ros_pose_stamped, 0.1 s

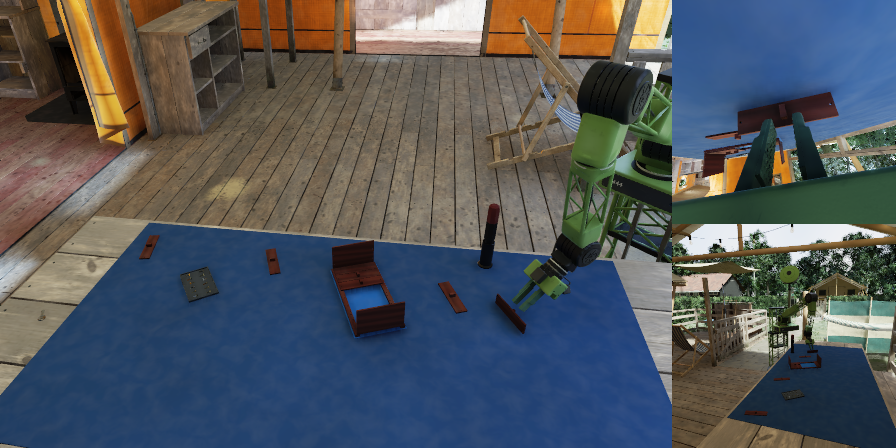R 777 13 36, 66 -21 -72, 28 96 -2, 23. Base. Camera 1842 623 1097, -48 -68 -56, -80 59 -3
pose: {position: {x: 0.7771, y: 0.0131, z: 0.0362}, orientation: {x: 0.128, y: 0.918, z: -0.062, w: 0.369}}
gripper: {position: 0.0225}
base: {forward: 0.0000, left: 0.0000, turn_left: 0.000}

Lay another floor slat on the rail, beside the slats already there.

pose: {position: {x: 0.7770, y: 0.0132, z: 0.0340}, orientation: {x: 0.143, y: 0.913, z: -0.060, w: 0.377}}
